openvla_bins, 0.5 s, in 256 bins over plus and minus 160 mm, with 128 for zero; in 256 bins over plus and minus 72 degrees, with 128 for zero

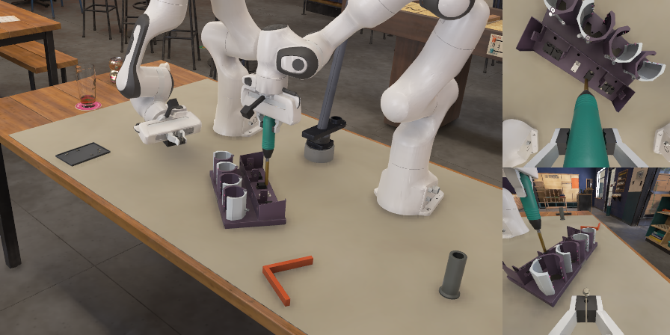R -216 -82 1809, 57 58 -59, -81 24 -54, 2. L 51 -119 1684, -4 89 46, -72 -34 61, 36. Camera 888, 4 -89 -46

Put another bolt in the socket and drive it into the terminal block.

128 128 128 128 128 128 1 128 134 130 128 128 128 84
